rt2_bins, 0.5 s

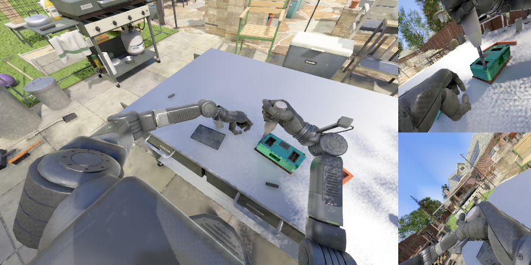R 475 103 248, -50 86 6, 86 49 17, 0, tips 36 63 103, 20 35 73, 5 33 73, -9 28 70, -21 27 69. L 532 138 35, 8 -41 -91, -73 60 -33, 1, tips 18 -35 106, 18 -59 108, 6 -43 74, -10 -40 66, -21 -39 59. Base. Head 36 50. Camera 85 47 588, 48 38 -79, 58 -81 -4

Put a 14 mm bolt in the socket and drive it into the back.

0 128 130 130 128 128 128 255 128 128 128 128 128 128 128 128 128 129 128 127 128 128 128 128 128 128 128 128 128 252 128 128 128 128 128 128 128 128 128 128 128 128 128 128 128 128 128 128 128 128
